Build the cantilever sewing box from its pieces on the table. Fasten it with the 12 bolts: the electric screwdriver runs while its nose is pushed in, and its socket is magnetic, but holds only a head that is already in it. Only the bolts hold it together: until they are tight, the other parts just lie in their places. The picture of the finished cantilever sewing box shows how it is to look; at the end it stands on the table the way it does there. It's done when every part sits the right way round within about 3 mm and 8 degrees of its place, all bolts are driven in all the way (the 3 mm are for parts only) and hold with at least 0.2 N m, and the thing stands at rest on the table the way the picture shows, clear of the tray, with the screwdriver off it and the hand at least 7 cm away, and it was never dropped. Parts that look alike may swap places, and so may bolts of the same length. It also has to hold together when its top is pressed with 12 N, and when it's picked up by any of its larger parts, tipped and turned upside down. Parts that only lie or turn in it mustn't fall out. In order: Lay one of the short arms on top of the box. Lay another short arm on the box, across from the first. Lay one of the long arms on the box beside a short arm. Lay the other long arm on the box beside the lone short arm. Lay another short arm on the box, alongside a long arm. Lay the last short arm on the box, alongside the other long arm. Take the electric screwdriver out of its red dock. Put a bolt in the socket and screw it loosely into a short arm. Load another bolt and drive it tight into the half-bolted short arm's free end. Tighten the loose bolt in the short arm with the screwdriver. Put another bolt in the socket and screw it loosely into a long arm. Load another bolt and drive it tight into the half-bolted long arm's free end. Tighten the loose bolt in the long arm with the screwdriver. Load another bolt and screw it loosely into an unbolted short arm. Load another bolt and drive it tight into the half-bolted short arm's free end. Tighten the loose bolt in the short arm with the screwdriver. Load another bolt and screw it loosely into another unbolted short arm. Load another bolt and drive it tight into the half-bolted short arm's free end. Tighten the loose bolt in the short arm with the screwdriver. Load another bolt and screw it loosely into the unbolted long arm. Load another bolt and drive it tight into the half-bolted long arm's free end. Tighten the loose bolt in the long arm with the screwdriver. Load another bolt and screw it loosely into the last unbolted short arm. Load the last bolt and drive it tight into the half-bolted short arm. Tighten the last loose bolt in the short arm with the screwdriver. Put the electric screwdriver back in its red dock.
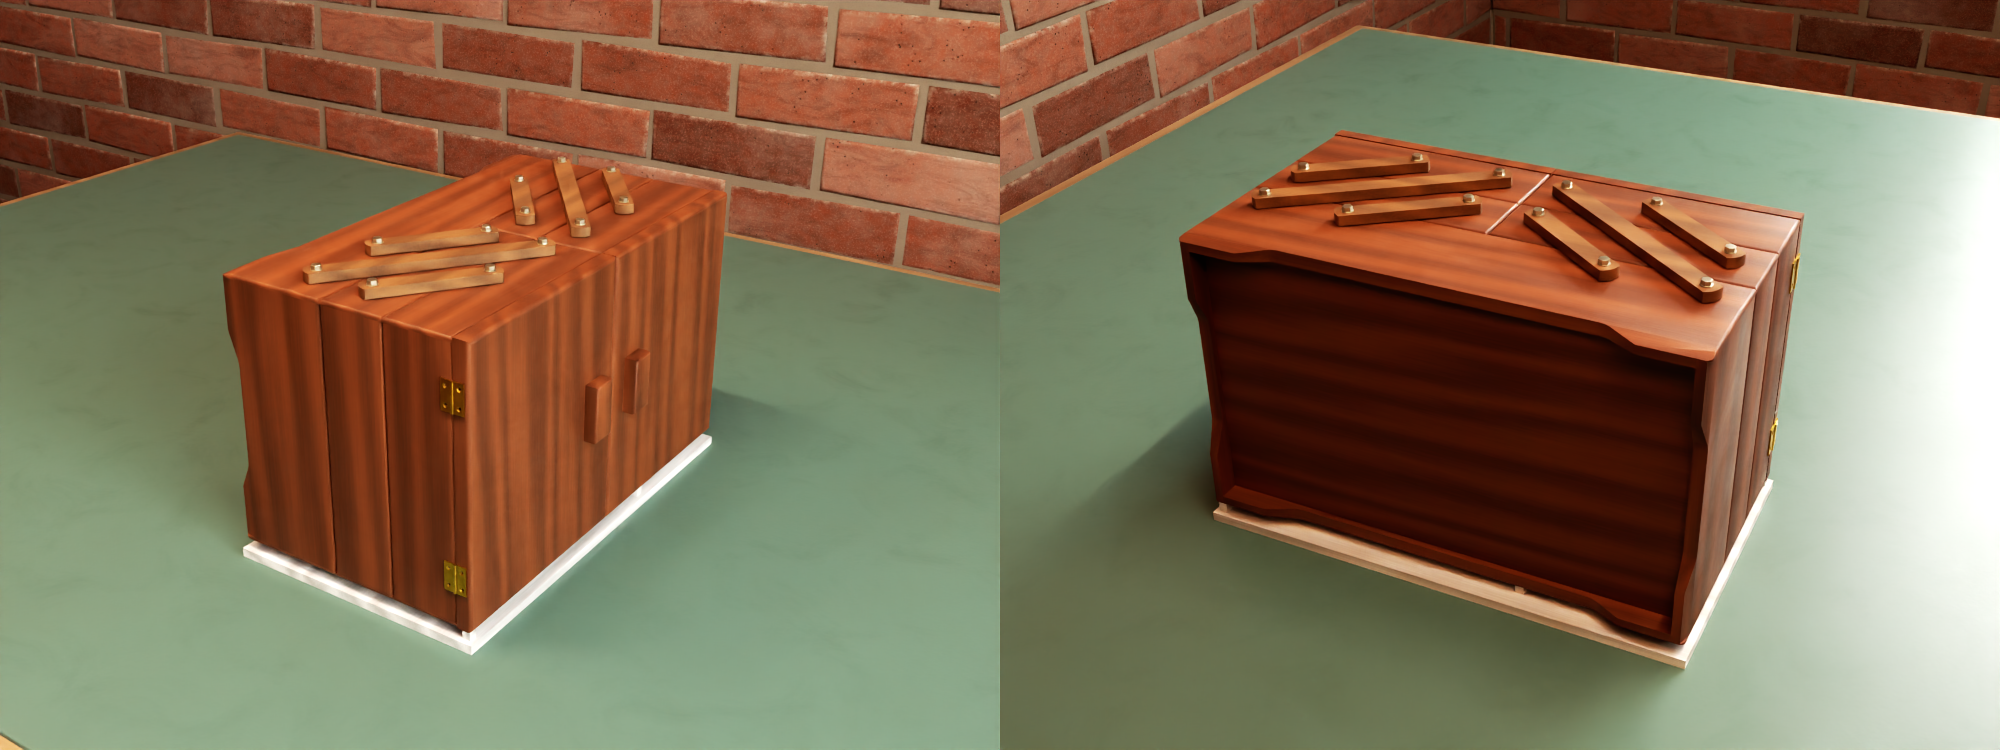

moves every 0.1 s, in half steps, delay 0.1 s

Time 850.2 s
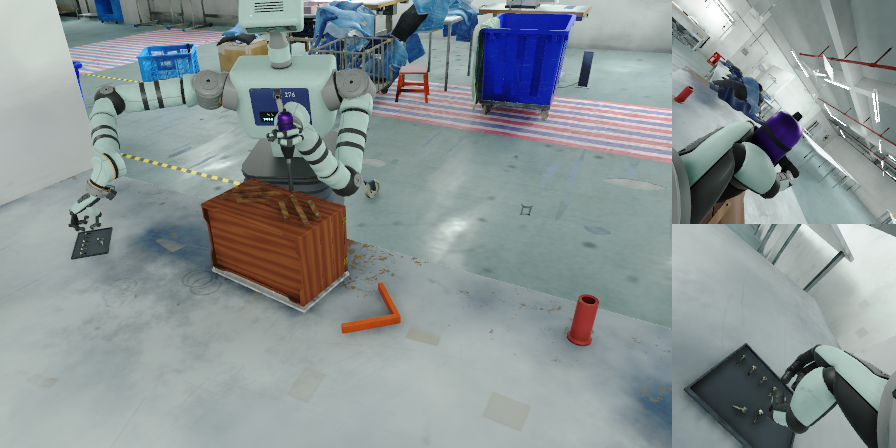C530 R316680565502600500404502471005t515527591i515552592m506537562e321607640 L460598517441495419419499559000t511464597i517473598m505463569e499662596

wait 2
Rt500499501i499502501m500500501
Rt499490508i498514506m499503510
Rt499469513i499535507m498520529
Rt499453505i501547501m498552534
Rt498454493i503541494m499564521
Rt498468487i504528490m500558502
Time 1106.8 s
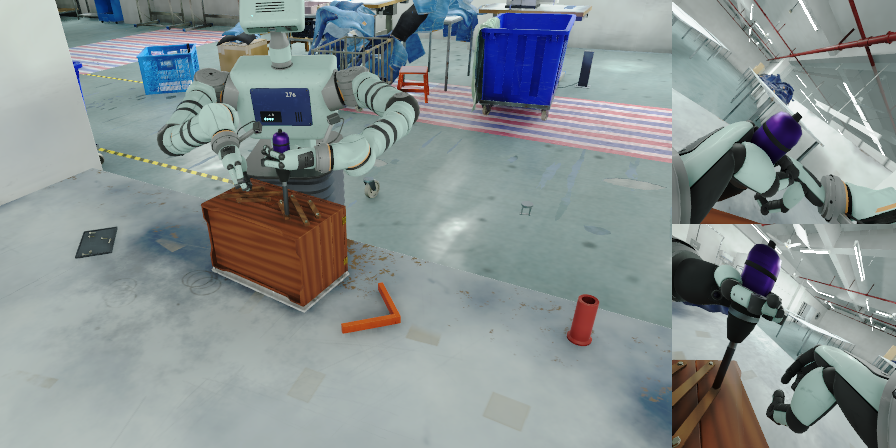C530 R445625504537589473501470405005t515527591i515552592m505536562e381622588 L454602507410496543543499590000t511463596i517473598m505463568e537603576

Li504518485
hold
hold
Li504517486
L500504502
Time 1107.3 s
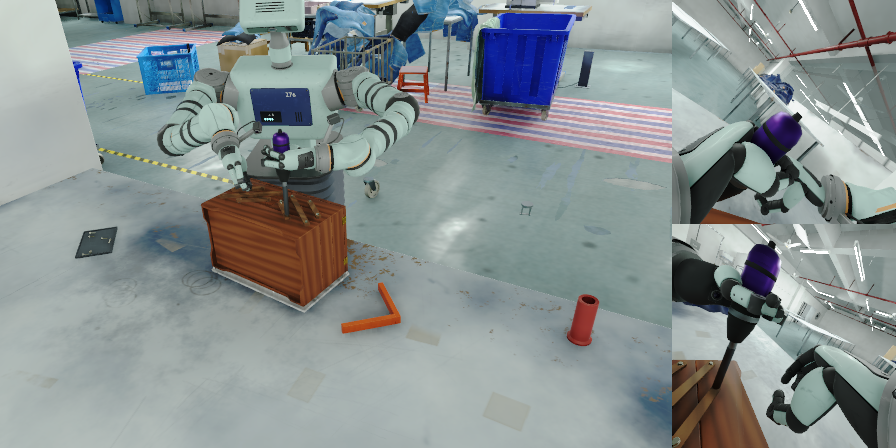C530 R445625504537589473501470405005t515527591i515552592m505536562e381622588 L454602507410496543543499590000t511463596i517474597m505463568e537603576

L500506502
hold
hold
hold
hold
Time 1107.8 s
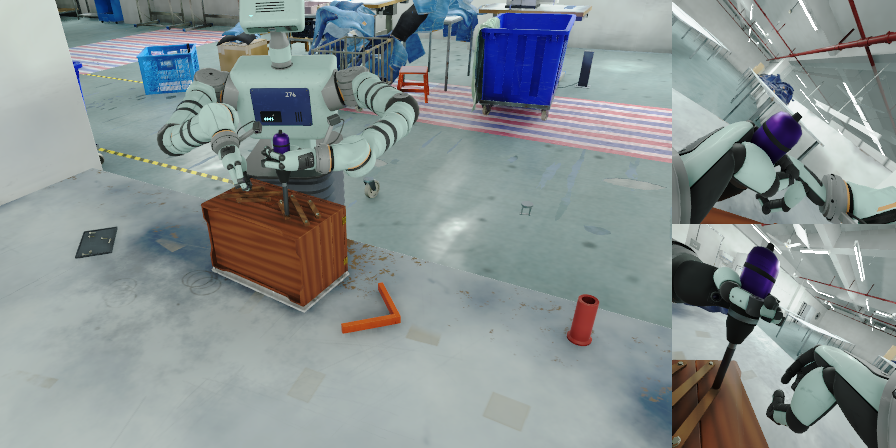C530 R445625504537589473501470405005t515527591i515552592m505536562e381622588 L454602507410496543543499590000t511463596i517474597m505463568e537604576

hold
hold
L500504502i503517487
hold
hold
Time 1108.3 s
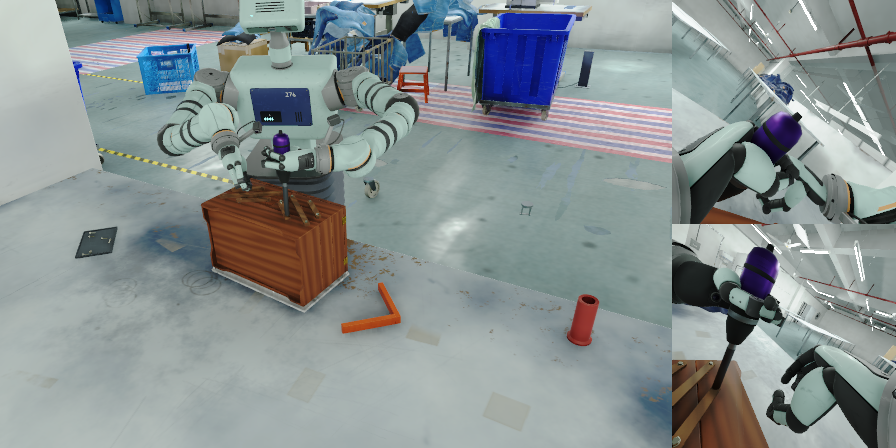C530 R445625504537589473501470405005t515527591i515552592m505536562e381622588 L455603507410496543543499590000t511463596i517473598m505463568e537604576

Li504519484
hold
L500504504
Li504518485
hold
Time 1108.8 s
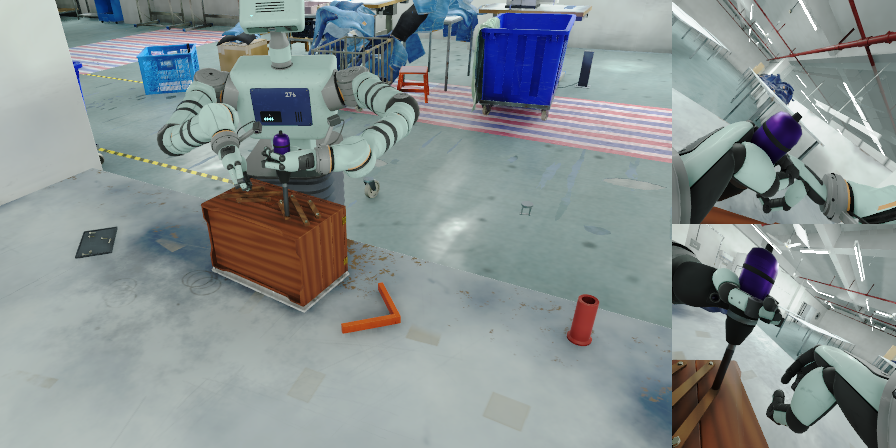C530 R445625504537589473501470405005t515527591i515552592m505536562e381622588 L455603507410496543543499590000t511463596i517474597m505463568e537604576

hold
Li504517486
L500504502
hold
L498504502
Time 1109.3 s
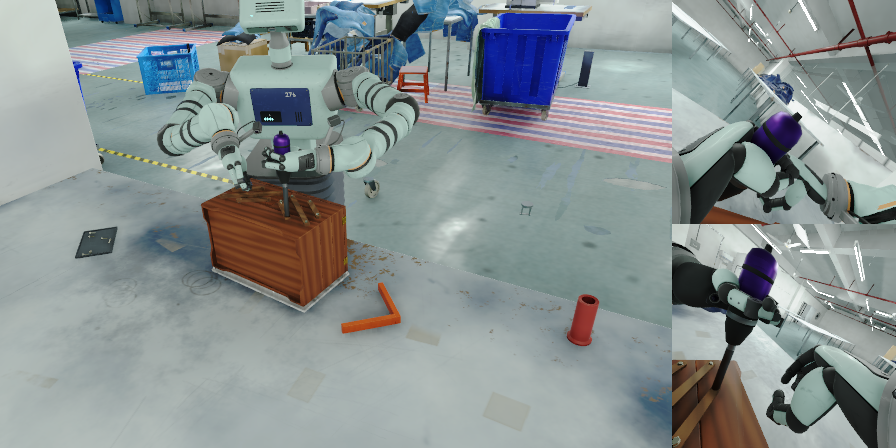C530 R445625504537589473501470405005t515527591i515552592m505536562e381622588 L455603507410496543543499590000t511463596i517474597m505463568e537604576

hold
hold
hold
hold
L500504502
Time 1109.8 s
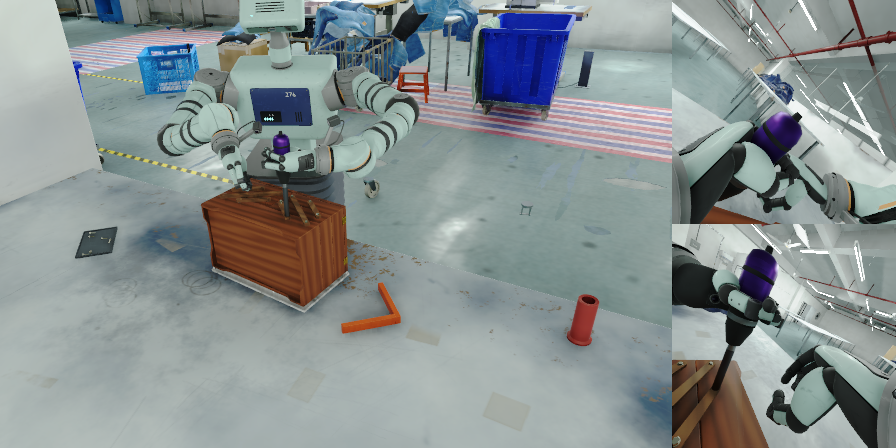C530 R445625504537589473501470405005t515527591i515552592m505536562e381622588 L454603507410496543543499590000t511463596i517474597m505463568e537604576

Li503517487
hold
hold
Li504519485
Li504519484
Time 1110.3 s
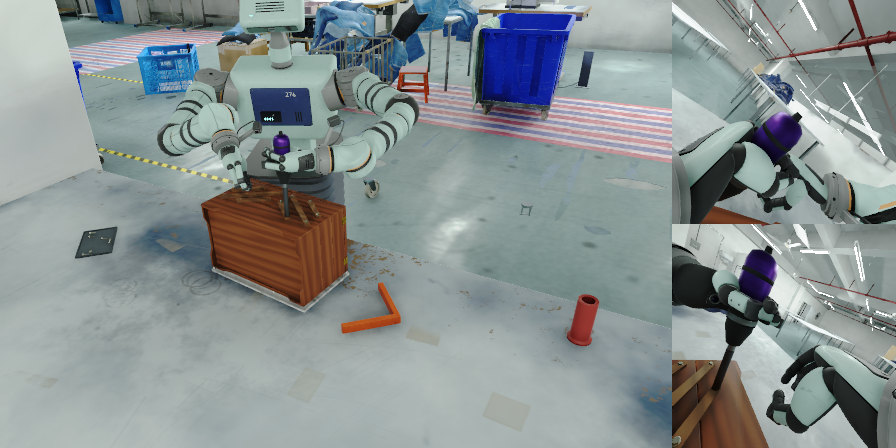C530 R445625504537589473501470405005t515527591i515552592m505536562e381622588 L455603507410496543543499590000t511463596i517473598m505463568e537604576

L498504502
hold
L500504502i504518485
hold
hold
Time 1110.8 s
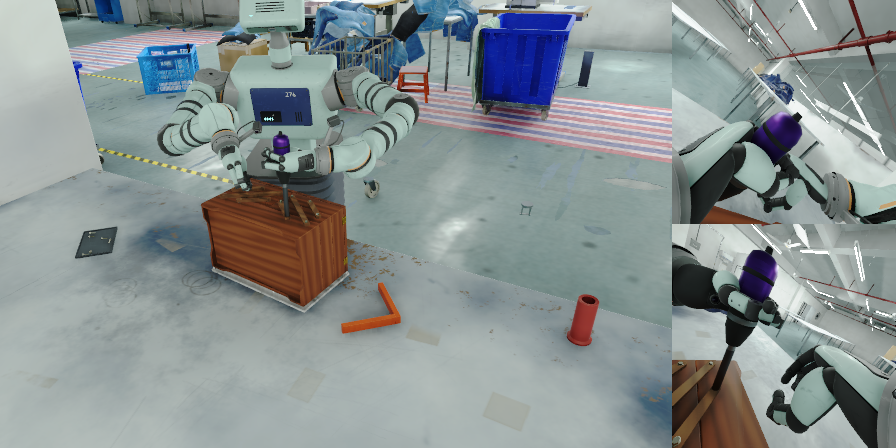C530 R445625504537589473501470405005t515527591i515552592m505536562e381622588 L454603507410496543543499590000t511463596i517474597m505463568e537604576

Li504517486
hold
hold
hold
hold
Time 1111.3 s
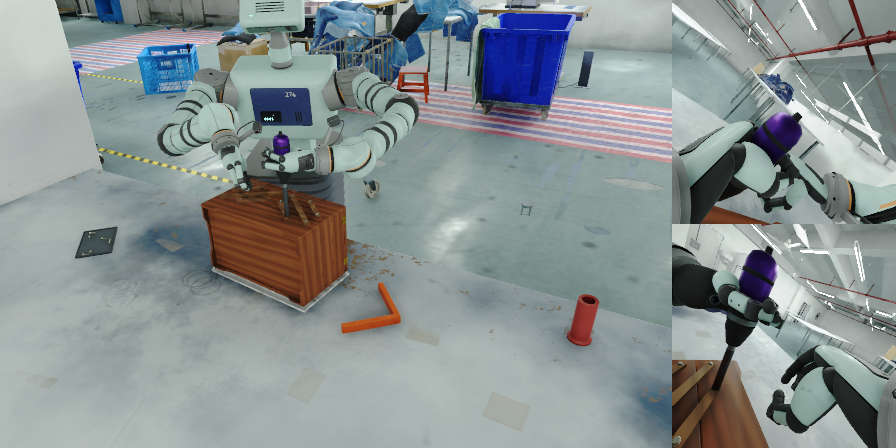C530 R445625504537589473501470405005t515527591i515552592m505536562e381622588 L454603507410496543543499590000t511463596i517474597m505463568e537604576

hold
hold
hold
hold
Li503517487
